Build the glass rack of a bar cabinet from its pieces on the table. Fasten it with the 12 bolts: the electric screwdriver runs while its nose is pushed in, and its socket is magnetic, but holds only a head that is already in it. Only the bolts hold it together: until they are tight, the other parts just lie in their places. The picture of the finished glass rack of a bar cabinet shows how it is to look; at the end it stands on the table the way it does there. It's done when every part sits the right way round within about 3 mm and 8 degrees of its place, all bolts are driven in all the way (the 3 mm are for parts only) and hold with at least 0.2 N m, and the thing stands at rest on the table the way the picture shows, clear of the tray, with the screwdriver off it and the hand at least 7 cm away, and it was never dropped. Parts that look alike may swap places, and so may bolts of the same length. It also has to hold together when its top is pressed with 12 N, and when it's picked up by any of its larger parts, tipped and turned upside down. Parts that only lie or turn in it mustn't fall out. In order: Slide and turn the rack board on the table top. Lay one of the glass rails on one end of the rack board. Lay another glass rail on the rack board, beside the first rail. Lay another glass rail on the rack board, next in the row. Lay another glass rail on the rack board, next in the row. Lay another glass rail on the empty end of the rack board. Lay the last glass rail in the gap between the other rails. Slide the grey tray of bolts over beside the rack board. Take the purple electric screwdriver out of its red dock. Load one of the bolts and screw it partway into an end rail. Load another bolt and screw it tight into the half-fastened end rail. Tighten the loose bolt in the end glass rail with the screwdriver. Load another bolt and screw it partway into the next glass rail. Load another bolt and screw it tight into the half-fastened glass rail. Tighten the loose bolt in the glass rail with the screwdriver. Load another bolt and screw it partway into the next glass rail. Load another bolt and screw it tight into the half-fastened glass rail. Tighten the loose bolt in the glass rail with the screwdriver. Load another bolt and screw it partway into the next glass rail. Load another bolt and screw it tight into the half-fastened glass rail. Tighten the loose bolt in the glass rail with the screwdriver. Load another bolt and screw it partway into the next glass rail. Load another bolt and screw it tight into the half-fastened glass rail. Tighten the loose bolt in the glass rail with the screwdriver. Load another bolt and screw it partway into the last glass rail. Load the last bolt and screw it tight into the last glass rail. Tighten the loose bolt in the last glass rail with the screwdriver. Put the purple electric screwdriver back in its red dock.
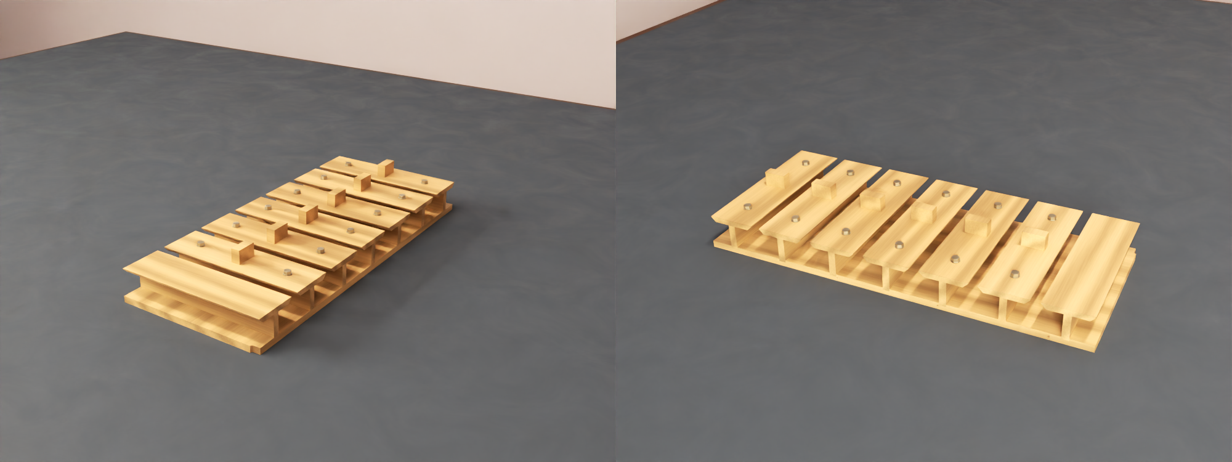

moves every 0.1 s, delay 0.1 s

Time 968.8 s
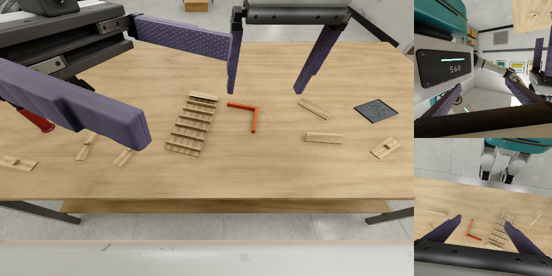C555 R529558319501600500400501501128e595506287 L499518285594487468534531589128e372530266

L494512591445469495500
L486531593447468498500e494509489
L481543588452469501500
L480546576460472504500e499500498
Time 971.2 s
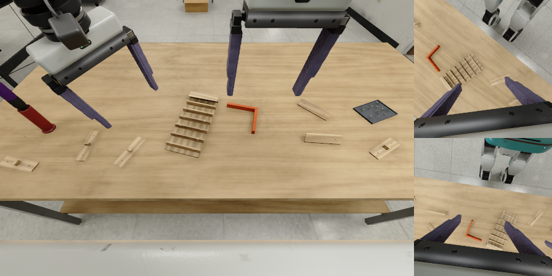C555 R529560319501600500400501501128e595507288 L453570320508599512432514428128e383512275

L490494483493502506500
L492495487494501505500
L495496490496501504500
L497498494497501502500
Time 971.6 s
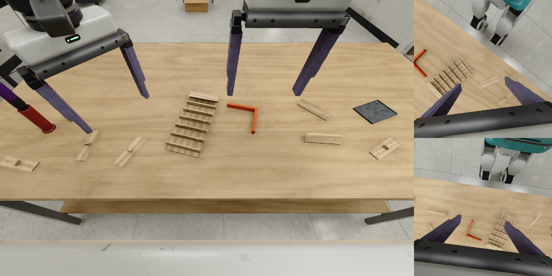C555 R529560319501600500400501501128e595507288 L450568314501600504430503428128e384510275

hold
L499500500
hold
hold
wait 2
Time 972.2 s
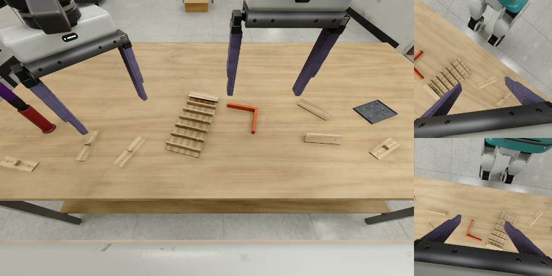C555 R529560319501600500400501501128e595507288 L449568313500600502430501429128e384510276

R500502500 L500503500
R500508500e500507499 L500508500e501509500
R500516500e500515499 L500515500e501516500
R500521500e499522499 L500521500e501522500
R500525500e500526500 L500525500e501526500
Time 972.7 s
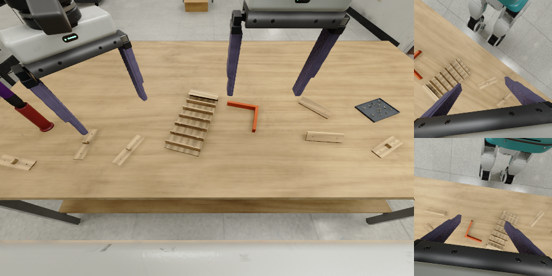C555 R529560319501600500400501501128e595507288 L449568313500600502430501429128e384511276

R500530500e500530500 L500530500e501530500
R500532500e499533499 L500532500e501533499
R500532500e499534498 L500532500e502533499
R500531500e498532496 L500531500e503532498
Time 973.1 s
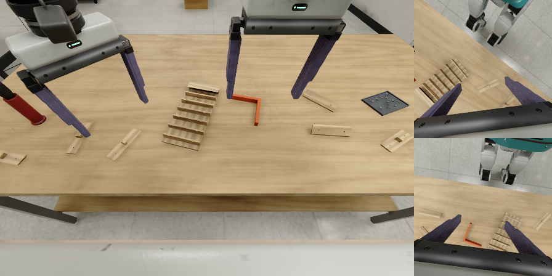C555 R529562319501600500400501501128e595509288 L449571313500600502430501429128e383512276

R500528500e497529495 L500528500e503529497
R500523500e497526494 L500523500e504525496
R500517500e497520494 L500517500e504519496
R500510500e497512494 L500510500e504512496
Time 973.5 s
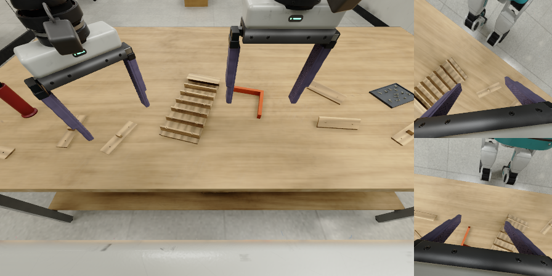C555 R529565319501600500400501501128e596511289 L449573313500600502430501429128e383514277

hold
R500500500
hold
hold
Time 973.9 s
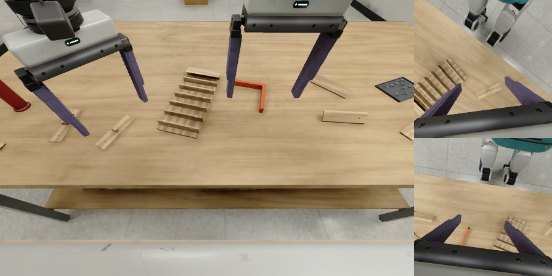C555 R529561319501600500400501501128e595508288 L449569313500600502430502429128e384511276

hold
hold
B505500500
B518500500
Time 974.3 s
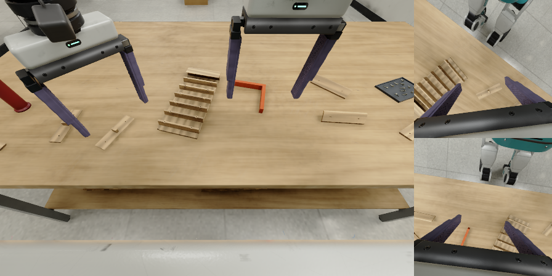C555 R529561320501600500400501501128e595508288 L449570313500600502430501429128e383512276

B532500500
B539500500
B534500500
B520500500
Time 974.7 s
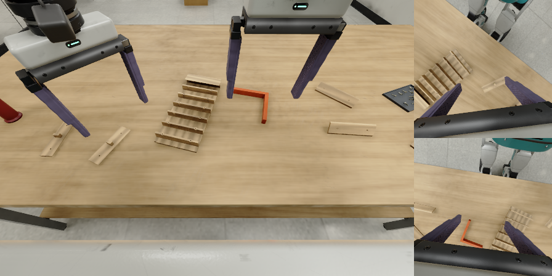C555 R529562319501600500400501501128e595508286 L449570313500600502430501429128e383512274

hold
hold
hold
hold
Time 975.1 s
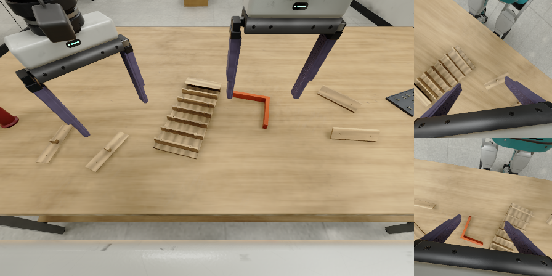C555 R529561320501600500400501501128e595508289 L449570313500600502430501429128e383512276

hold
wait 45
R501500499 L501500501500500500495
R506501497 L505502504500498500500
R512501494 L510504508500496500480
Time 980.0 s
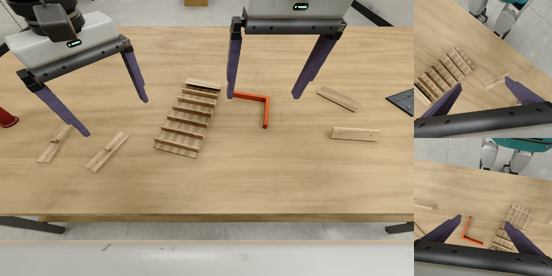C555 R529562319501600500400501501128e595508288 L449570313500600502430501429128e384512276

R521502490 L517507514500493500500
R530503485 L524510520500491500460
R539504481 L530513526500489500500
R544504478 L534515529500487500477
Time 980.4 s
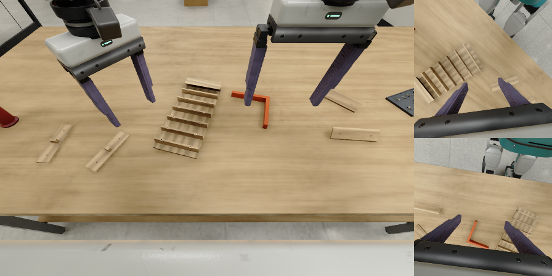C555 R543563313501600501400501501128e608511280 L460574322500600501441501420088e394512285

R544505477 L534516530501486500500e536501523
R542505479e532510466 L534516530501486500478
R538503482 L534515529501486500500
R531502486 L534513527501487500485
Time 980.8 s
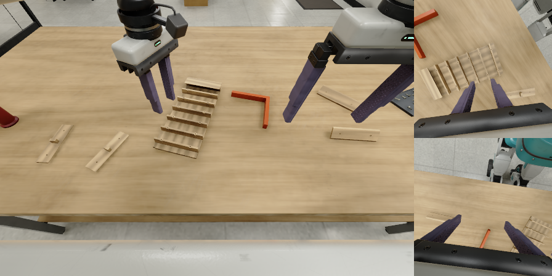C555 R561565304501600501400501501128e622516265 L475581335499600501459500409046e411513295

R521502490 L530512524501488500500
R513501494 L525510521501490500495
L517507515501494499500
L510504509501497499500
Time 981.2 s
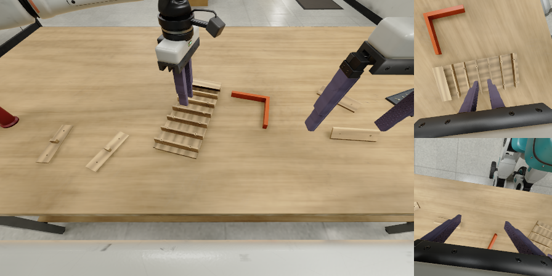C555 R567565301501600501400501501128e626519260 L485585343498600501472500404026e423516299

hold
L501501501501499500500
hold
hold
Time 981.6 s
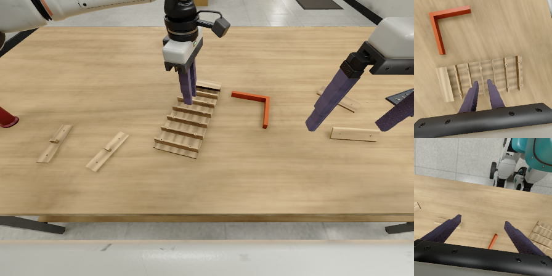C555 R567565301501600500400501501128e626519260 L487586344499600502474501403026e426517300

hold
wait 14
L500504500
L500508500
L499515501
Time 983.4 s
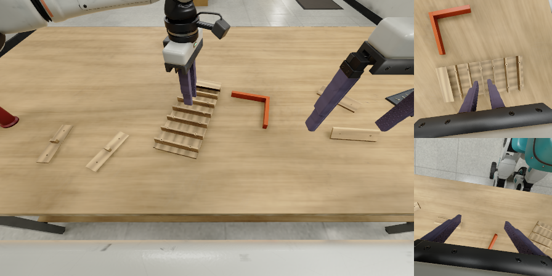C555 R567565301501600500400501501128e626519260 L487588344499600502474501403026e425518300

L499520502
L500522501
L500520500
L500517500
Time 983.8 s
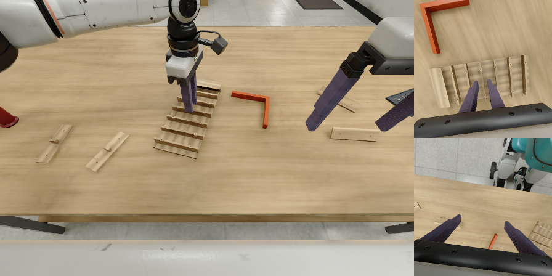C555 R567565301501600500400501501128e626519260 L487597345499600502474501403026e425522301

L500514500
L500509500
L500506500
hold
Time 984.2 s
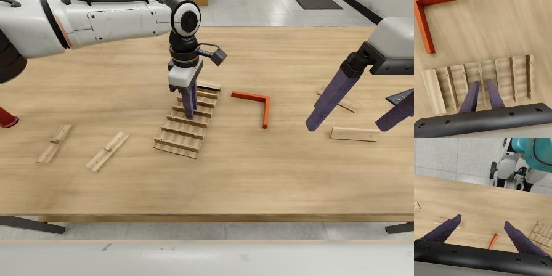C555 R567565301501600500400501501128e626519260 L487601345499600502474501403026e425525301

L500501500500501500474
hold
L500500500500500500500
hold
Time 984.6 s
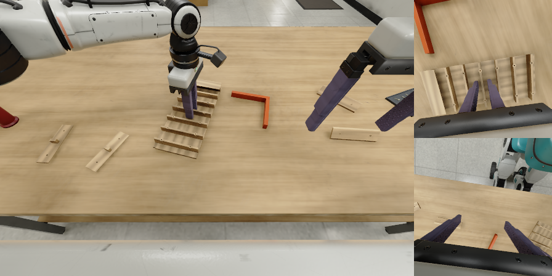C555 R567565301501600500400501501128e626519260 L486602345499600502473501404023e425525301

hold
hold
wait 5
Le497549501
hold
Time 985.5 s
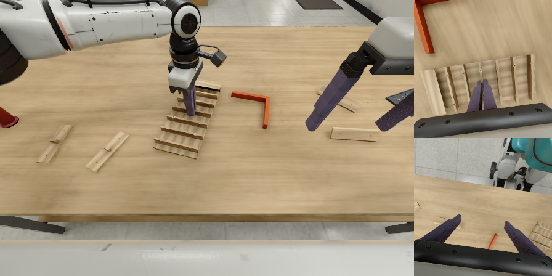C555 R567565301501600500400501501128e626519260 L487602345499600502474501404005e425525301

R500500500
L498499501
L500498498500501500500
L501497496500504500500
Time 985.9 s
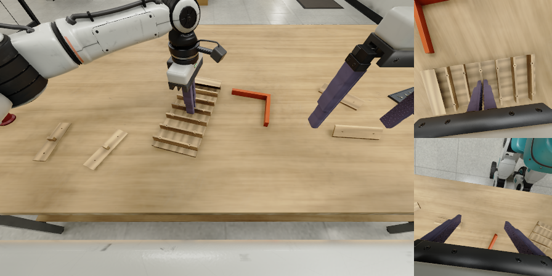C555 R567563301501600500400501501128e626518260 L486599345499600502473501404005e425535302

L501496494500508500500
L501496491500512500500
L501496487500516500500
L501497484500520500500
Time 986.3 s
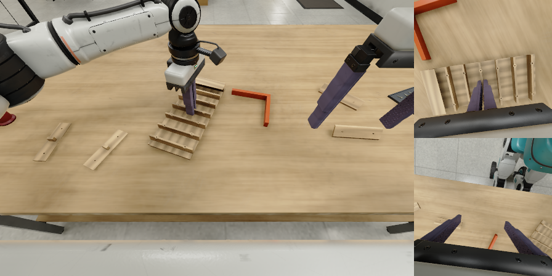C555 R567563301501600500400501501128e626518260 L487598341499600502460501409005e422535301

L502498481500524500500
L502499479500526500500
L502499479499527500500
L502499479499527500500e493498498
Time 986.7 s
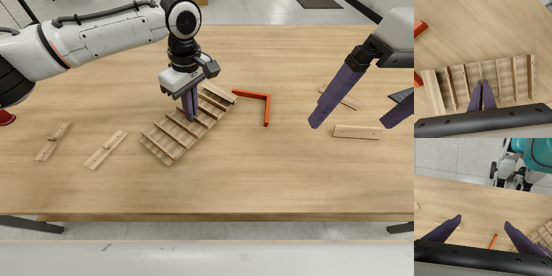C555 R567563301501600500400501501128e626518260 L487597334499600503433502426005e420535301

L502499478500527500500
L502499477500527500500
L502500478499526500500
L501501481499524500500
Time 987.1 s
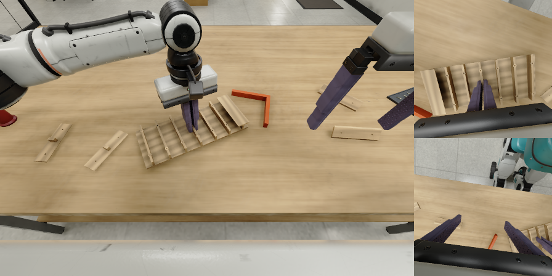C555 R567564301501600500400501501128e626518260 L488598324501600503408502460005e417536300

L501502483500521500500
L501502486500516500500
L501502490500512500500
L500503494499508500500
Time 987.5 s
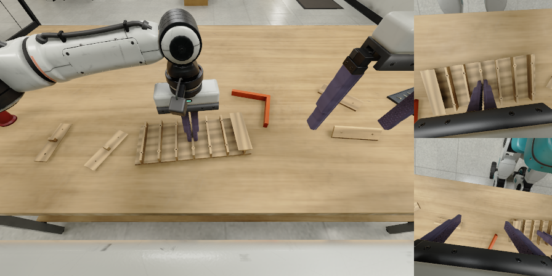C555 R567564301501600500400501501128e626518260 L489599317501600502400501491005e415537299

L500503497499504500500
L500502498500501500500
hold
hold
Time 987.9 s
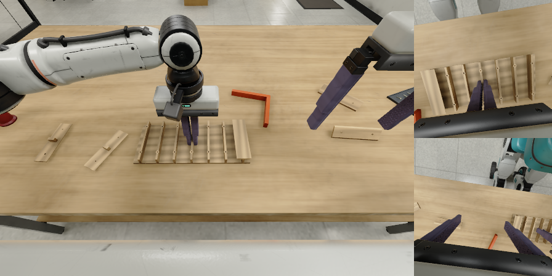C555 R567564301501600500400501501128e626518260 L489600315501600502400501499005e415537299

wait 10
L500500500500500500521
L500501500
hold
hold
hold
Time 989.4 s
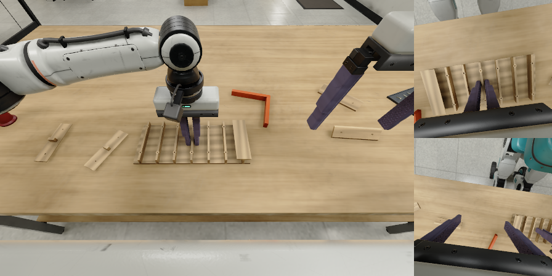C555 R567564301501600500400501501128e626518260 L489600315501600502400501499024e415537299

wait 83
R501500500500501500496 L500499500
R503501502499504499500 L500496500
R506503504499508499486 L500492500
R510506508499516499500 L499483500e499488500
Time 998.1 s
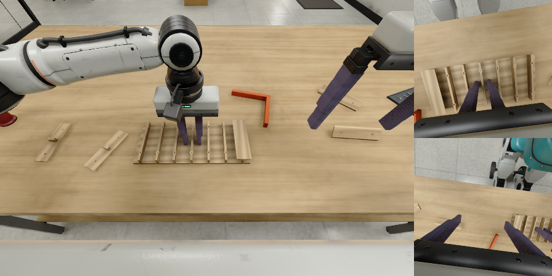C555 R568564301502600500400502505128e626518260 L489599315501600502400501499026e415537299

R515508512498524498472e501505500 L497474499
R520509516497530498500 L490468498e492482497
R522510518497534497486 L480467496
R523510518497535497500 L469469493
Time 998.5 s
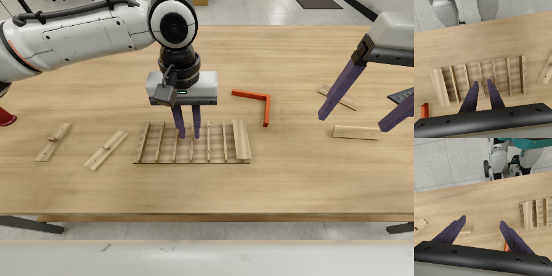C555 R574567305503600495407505536100e626519260 L487589314501600502400501499026e413531299

R523512518497535497485 L460476489
R523512518498536496500 L456481487e461491479
R523512517498536496486 L454482487e459484473
R523512517497535497500 L452482487
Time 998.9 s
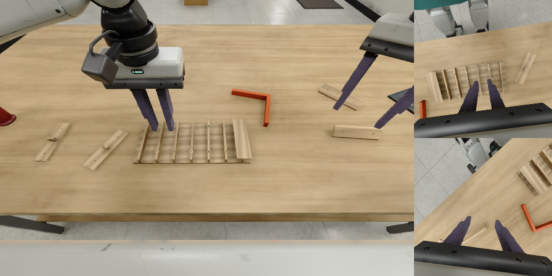C555 R585571312504599488440511579071e626521262 L471577310502600502400502499026e399526292

R522512517497534497489e497500504 L451482487
R520513516498532497500 L451481487e465496466
R518515513499527497497 L452481486
R513518509499519498500 L456483488e473496466
